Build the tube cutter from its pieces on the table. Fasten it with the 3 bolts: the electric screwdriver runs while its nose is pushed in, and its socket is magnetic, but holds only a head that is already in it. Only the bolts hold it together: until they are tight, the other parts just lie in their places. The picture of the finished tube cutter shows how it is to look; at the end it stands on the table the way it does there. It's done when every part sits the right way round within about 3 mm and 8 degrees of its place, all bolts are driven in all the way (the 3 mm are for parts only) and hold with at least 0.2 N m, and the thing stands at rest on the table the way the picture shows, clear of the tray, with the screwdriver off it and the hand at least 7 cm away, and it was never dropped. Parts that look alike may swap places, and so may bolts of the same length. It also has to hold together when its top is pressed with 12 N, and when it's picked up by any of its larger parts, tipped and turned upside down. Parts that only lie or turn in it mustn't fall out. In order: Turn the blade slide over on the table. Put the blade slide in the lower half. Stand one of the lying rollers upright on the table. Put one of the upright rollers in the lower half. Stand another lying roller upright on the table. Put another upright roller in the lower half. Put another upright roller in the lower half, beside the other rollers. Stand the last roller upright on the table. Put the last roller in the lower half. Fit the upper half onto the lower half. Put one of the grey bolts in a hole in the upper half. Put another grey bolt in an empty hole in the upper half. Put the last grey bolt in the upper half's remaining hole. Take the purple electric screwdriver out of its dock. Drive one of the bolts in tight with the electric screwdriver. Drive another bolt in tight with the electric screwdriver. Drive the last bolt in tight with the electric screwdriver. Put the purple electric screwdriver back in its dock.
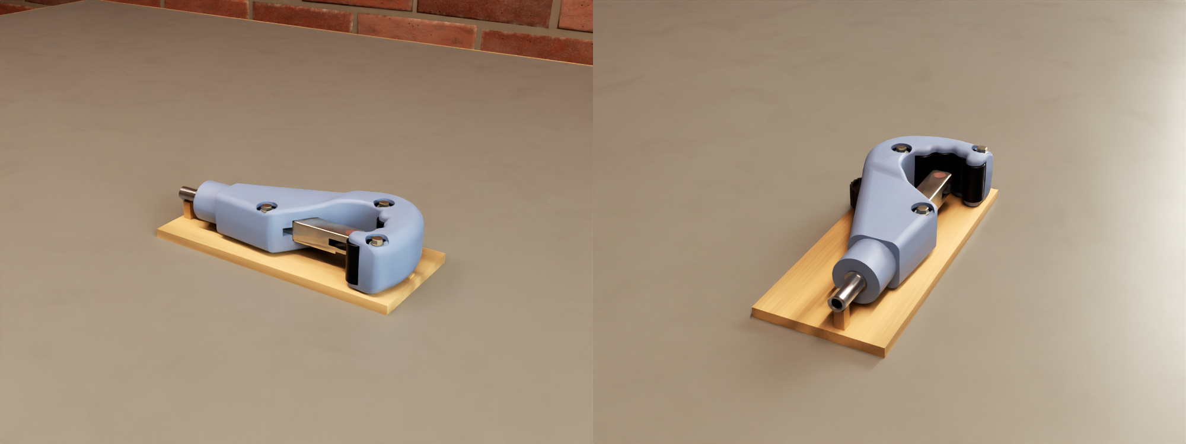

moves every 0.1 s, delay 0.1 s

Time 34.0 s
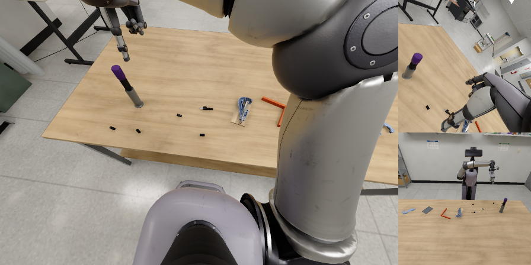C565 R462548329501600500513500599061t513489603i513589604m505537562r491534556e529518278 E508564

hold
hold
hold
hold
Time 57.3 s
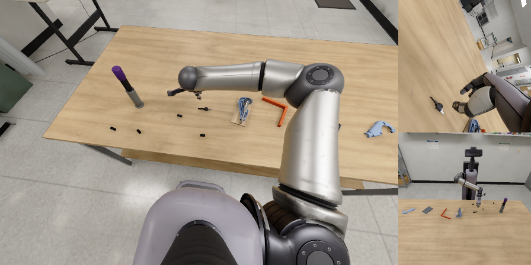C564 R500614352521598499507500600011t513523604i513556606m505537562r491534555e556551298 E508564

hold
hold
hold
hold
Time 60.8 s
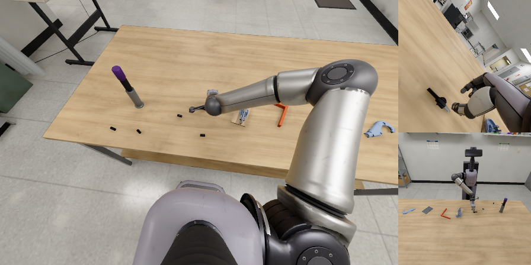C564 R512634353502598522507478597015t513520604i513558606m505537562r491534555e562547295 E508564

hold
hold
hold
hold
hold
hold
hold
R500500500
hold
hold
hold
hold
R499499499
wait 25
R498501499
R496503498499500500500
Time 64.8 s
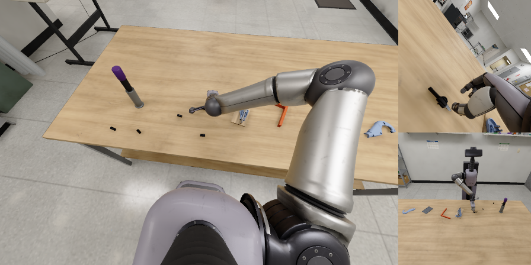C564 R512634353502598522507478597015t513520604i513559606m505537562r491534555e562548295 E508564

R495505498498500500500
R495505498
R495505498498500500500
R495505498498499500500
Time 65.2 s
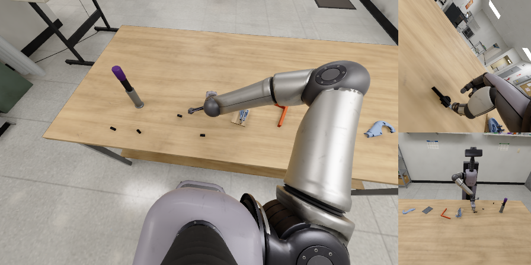C564 R511636352502598520507480598015t513520604i513559606m505537562r491534555e561549296 E508564

R495505498498499500500
R496505498498499500500
R496504498498500500500
R496504498
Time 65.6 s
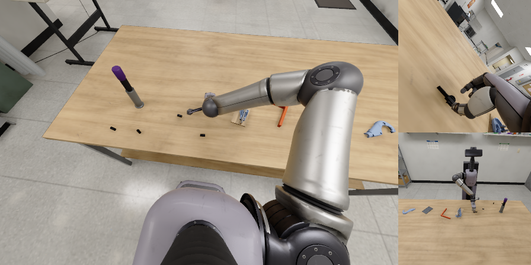C564 R509638352502598517506482598015t513520604i513559606m505537562r491534555e560550297 E508564

R497505498499500500500e499506502
R498506499
R500506500
R500504500
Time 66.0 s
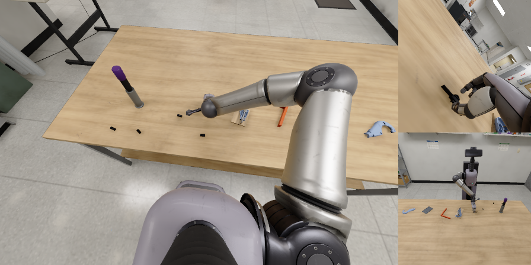C564 R509640352502599516506484598015t513520604i513558606m505537562r491534555e559551297 E508564

R500503500
R499503499
R499503499
R499503499
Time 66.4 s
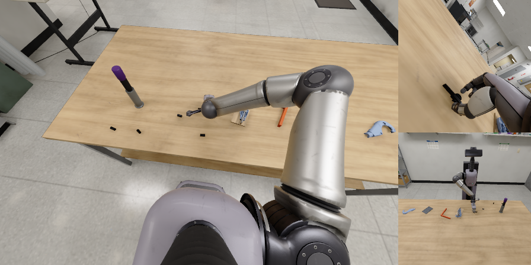C564 R509641352502599516506484598015t513520604i513559606m505537562r491534555e559552298 E508564

hold
R500499500
hold
hold
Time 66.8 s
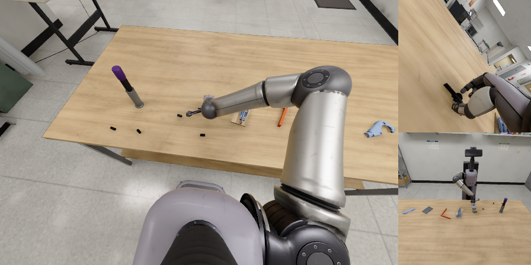C564 R509641352502599516506484598015t513520604i513559606m505537562r491534555e559552298 E508564

hold
R499499499
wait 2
R499501500
R499502500
R500504500
hold
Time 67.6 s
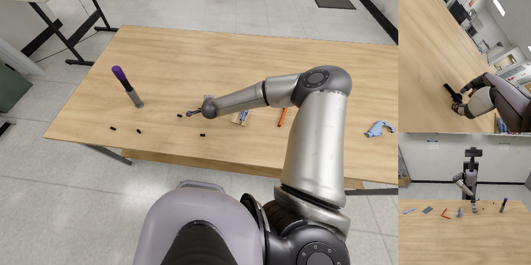C564 R509641352502599516506484598015t512520604i513559606m505537562r491534555e559552298 E508564

R500503500t500505501i500494500
hold
Rt500505500i500494499
R500503501t500507500i500493500
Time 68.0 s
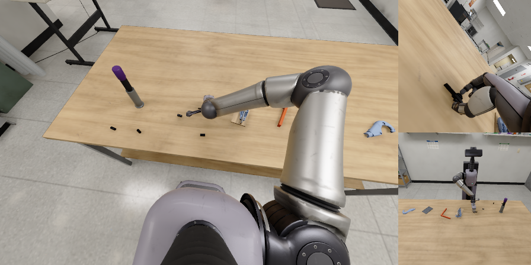C564 R508641352501599516506484598011t512522605i513554606m505537562r491534555e559552298 E508564

Rt500508499
R500502501i501495500
Rt501506498i501496498
Rt501510497i501491496m500500498r500500499
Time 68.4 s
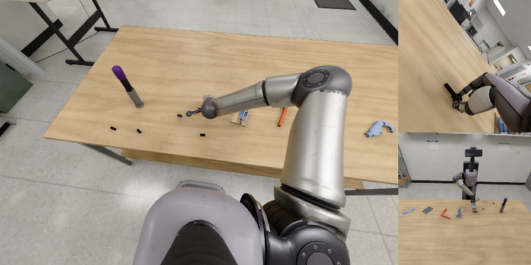C564 R508641352501599516506484598007t512524605i513551606m505537562r491534555e559552298 E508564

Rt502514496i502487495m500500497r500500497
Ri502488496
Rm500500497
Rr500500498
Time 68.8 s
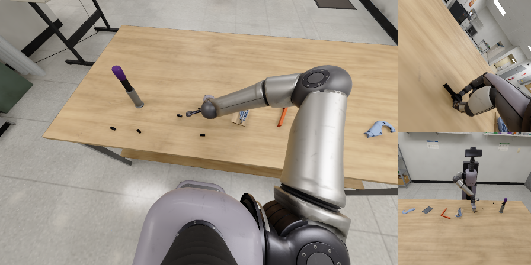C564 R508641352501599516506484598007t512524605i513549605m505537559r491534552e559552298 E508564

Rm500500497r500500498e478482500
Rr500500498
Rm500500497r500500498
Rr500501498
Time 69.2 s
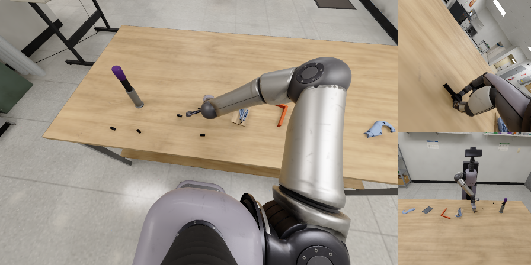C564 R509641352502599516506484598007t512524605i513549605m505537556r491534550e554547298 E508564

Rt502514496m500500498r500501498
Rm500500498r500501498
Rm500500498
R500500500m500501498r500501499
R500498500r500501499
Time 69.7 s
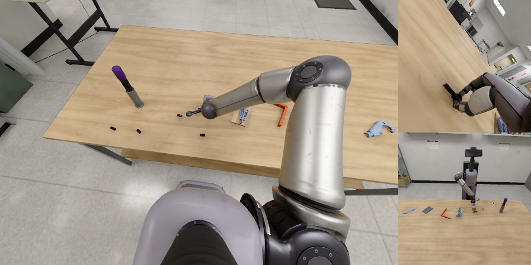C564 R509641352502599516506484598007t512524605i513549605m506537553r491535548e554547298 E508564

R501494500r500501499
R501490500500499499500
R502486500499497499500
R504485500499493499500
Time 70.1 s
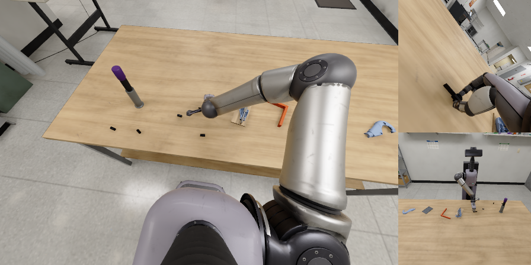C564 R509638351502599516505484599007t512525605i513549605m506538553r491536547e554545297 E508564

R509487500499489499500
R514490500499484499500
R518493499498481499500
R519495500498479498500
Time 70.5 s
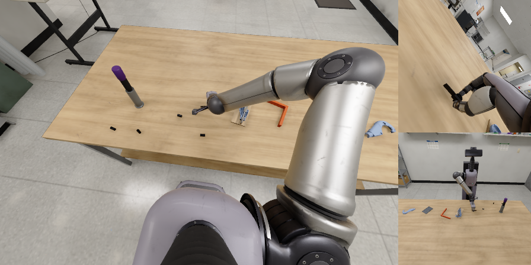C564 R514635352500599514485486598007t512525605i513549605m506538553r491536547e560541293 E508564

R519496500498478498500
R518497501499479498500
R518497502499479498500
R518497502499479498500
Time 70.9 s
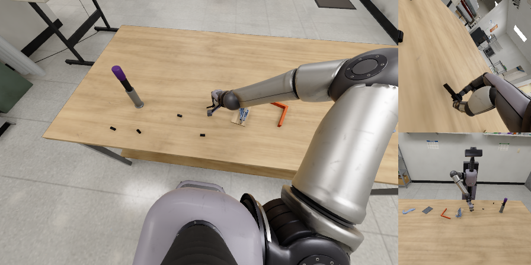C564 R520634352500599513463488592007t512525605i513549605m506538553r491536547e567539289 E508564

R518496502498478498500
R518496501499478498500
R517496500499478497500
R517497501499479497500
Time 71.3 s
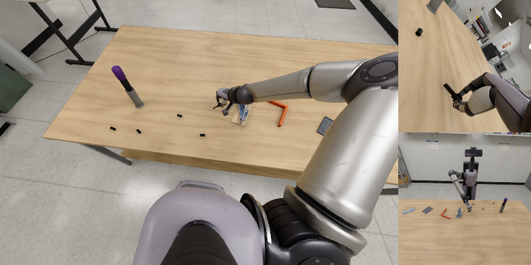C564 R527633353499599511439491579007t512525605i513549605m506538553r491536547e571539287 E508564

R518497501499479497500
R518497501500479498500
R519497500500478498500
R519496500500478497500e506505500
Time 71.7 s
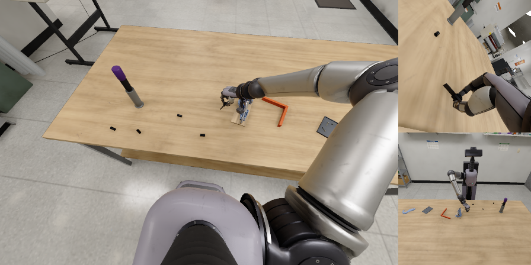C564 R533632354499599511421493561007t512525605i513549605m506538553r491536547e574540286 E508564

R519497501500479497500
R518497501500479497500
R518497501501479498500
R518497500501479497500
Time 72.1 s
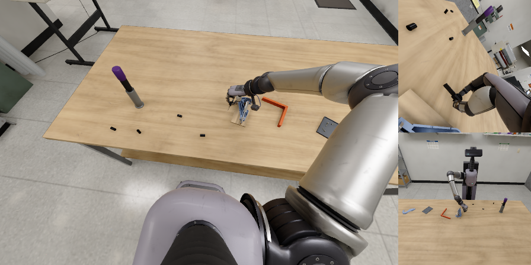C564 R540631354500599511407496538007t512525605i513549605m506538553r491536547e576543286 E508564

R518496500501478497500
R518496500501478497500
R517497501501478498500
R517498501501479498500
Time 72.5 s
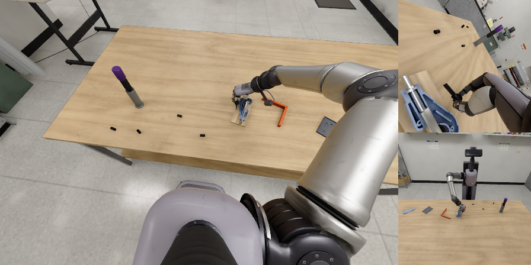C564 R546630355500599512401499512007t512525605i513549605m506538553r491536547e576547287 E508564

R514501500501483498500
R511503500501487498500
R506504500501492499500
R503504500500495499500
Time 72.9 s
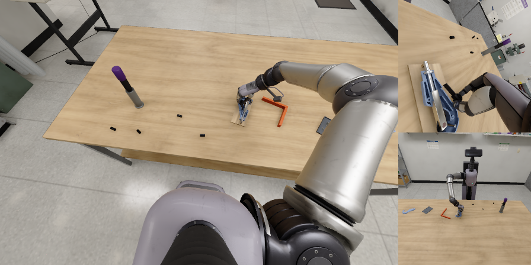C565 R551631355500599513400500494007t512525605i513549605m506538553r491536547e576551289 E508564

R500503499
hold
R499500499
hold
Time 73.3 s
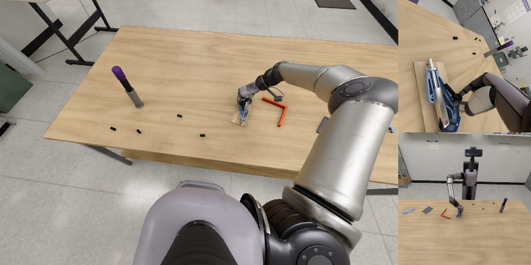C565 R551632355500599513400501492007t512525605i513549605m506538553r491536547e576552290 E508564

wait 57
Rt502513497
hold
Ri502488495
hold
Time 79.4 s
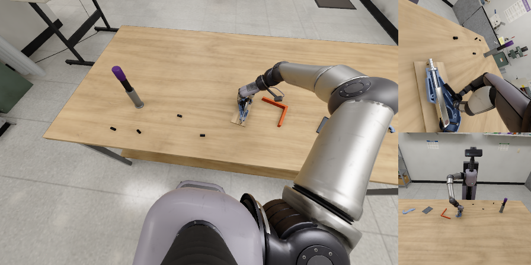C565 R551632355500599513400501492007t513525605i513549605m506538553r491536547e576552290 E508564

Rt502513496
Ri502488496
hold
hold
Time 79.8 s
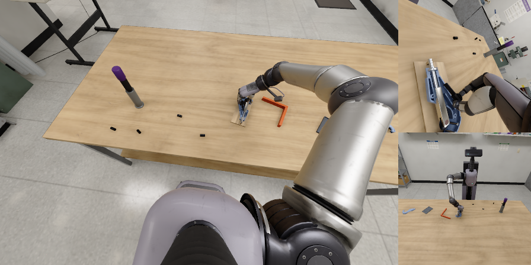C565 R551632355500599513400501492007t513525605i513550605m506538553r491536547e576552290 E508564

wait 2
R498500500t501512497
R498501500501500500500
R497502501
R497502501
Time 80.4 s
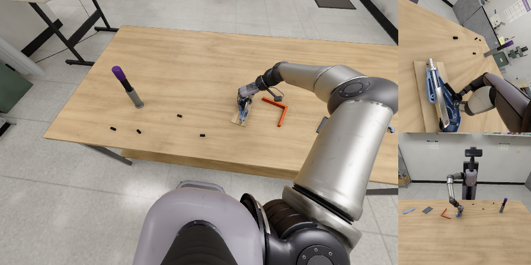C565 R551633355500599513400501492007t513525605i513550605m506538553r491536547e576552290 E508564

R496503502
R496503502
R496504502500499500500
R496503501
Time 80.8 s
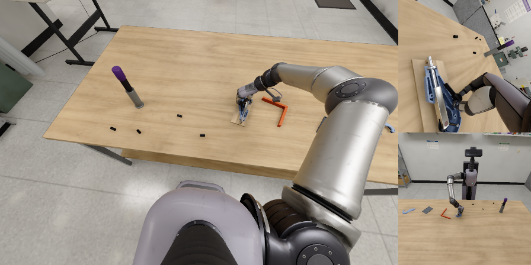C565 R550634356500599514400501492007t513525605i513550605m506538553r491536547e575553291 E508564

R496503501
R497502501
R498502500
R499502500
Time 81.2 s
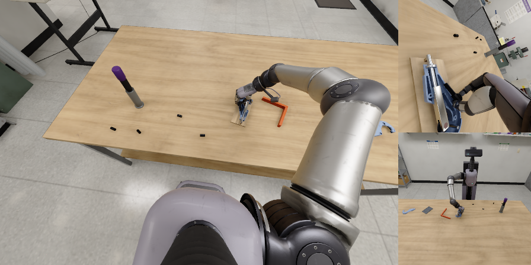C565 R549635357499599513400501491007t513525605i513550605m506538553r491536547e574555292 E508564

R499503499
hold
R499502499
R498501499t501513496
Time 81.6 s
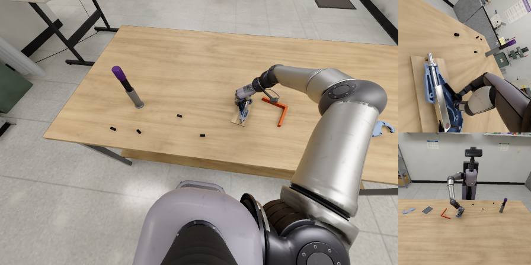C565 R549637357499599514400501491007t513525605i513549605m506538553r491536547e574555292 E508564

R498501499
R499499499
hold
hold
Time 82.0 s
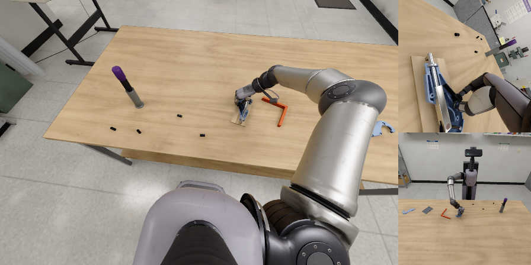C565 R549637357499599514400501491007t512525605i513549605m506538553r491536547e574555292 E508564

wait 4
R498499500500501500500
R499500500500503501500
R499500499500505501500
R500500499500506500500
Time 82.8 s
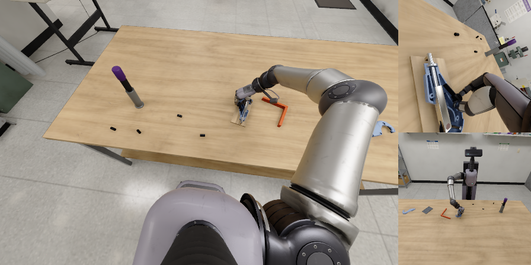C564 R549637357499599513400500493007t512525605i513549605m506538553r491536547e575555292 E508564

R500500499499505500500
R500500500498504500500
R501500501497503500500
R500500502495503500500
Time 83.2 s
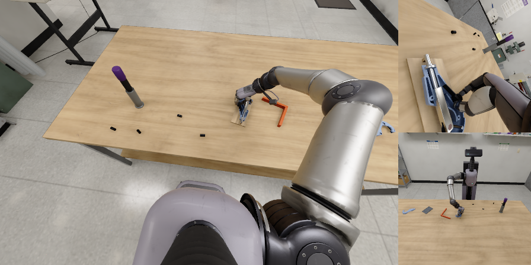C564 R550637357500599512400500499007t512525605i513549605m506538553r491536547e575555291 E508564

R500500502493502500500
R499500501492501500500
R499500500493500499500
hold
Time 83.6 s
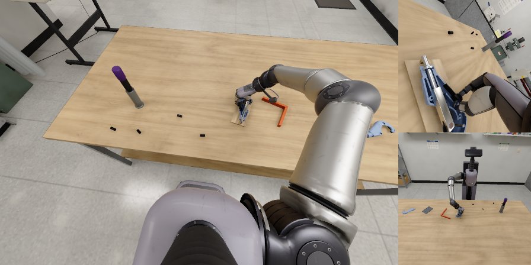C564 R550637357500600504400500501007t512525605i513550605m506538553r491536547e572557294 E508564

R499500499498500500500
hold
Rt503512497
hold
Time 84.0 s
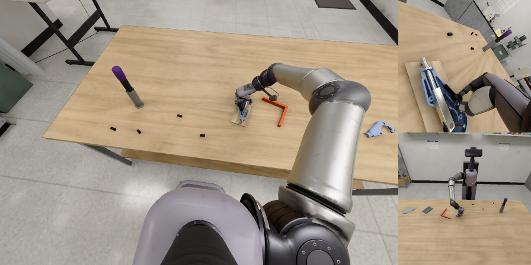C564 R550637357500600501400500501006t512525605i513550605m506538553r491536547e571558294 E508564

hold
hold
Re504503499
Rt501506499i501494498
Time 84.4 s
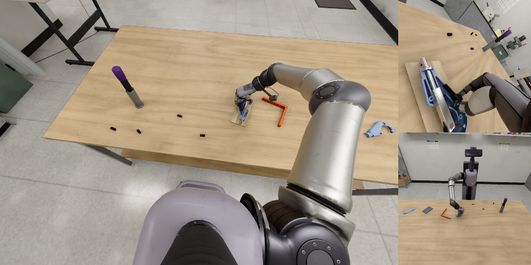C565 R550637357500600501400500501007t512525605i513550605m506538553r491536547e572558294 E508564

Rt499500500i500499500
Rt500499500i500502500
Rt500497500i499503500
R498499500t501496500i500503500
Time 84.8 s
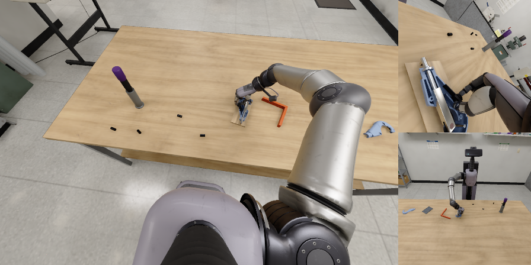C564 R550637357500600501400500501010t511523605i513552606m506538553r491536547e572559294 E508564

Rt501496500i500503500
Rt501496500
hold
Rt500497500
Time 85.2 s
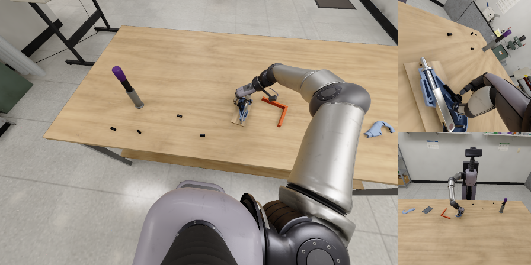C564 R550637357500600501400500501015t512519604i513555606m506538553r491536547e572559294 E508564

hold
Rt500497500
hold
hold
Rt499497500
hold
hold
Rt499497500
hold
hold
Rt499497501
hold
hold
R500500499
hold
Rt499496500
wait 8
Rt500495501
hold
hold
hold
hold
